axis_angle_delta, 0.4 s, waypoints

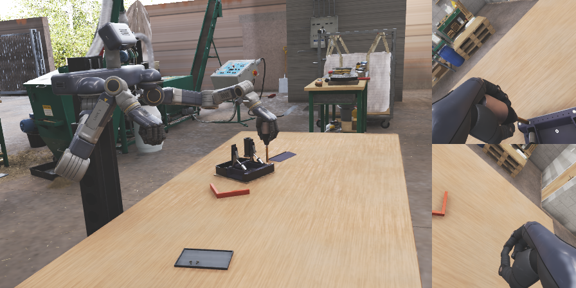R 383 -320 256, -1 1 -100, 100 0 -1, 0, tips 16 44 106, 19 50 107, 6 43 71, -10 41 63, -21 39 58. L 637 211 171, -2 0 -100, -98 18 2, 27, tips 14 -24 124, 25 -66 126, 6 -67 125, -10 -43 56, -22 -42 51. Base. Camera 1099 -1510 580, -37 90 -23, 93 36 -6

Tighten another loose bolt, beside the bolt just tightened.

right position: 0.0 0.0 0.0; thumb: 0.2 0.2 -0.1; index: 0.0 -0.2 -0.1; middle: 0.0 0.0 0.0; ring: 0.0 0.0 -0.1; little: 0.0 0.0 0.0
left position: 0.0 -0.1 -0.5; gripper: 1.2; thumb: 0.2 -2.1 -0.6; index: -0.3 1.2 -0.4; middle: 0.0 0.8 -0.2; ring: 0.0 0.0 0.0; little: 0.1 0.1 0.1
base: 0.0 0.0 0.0
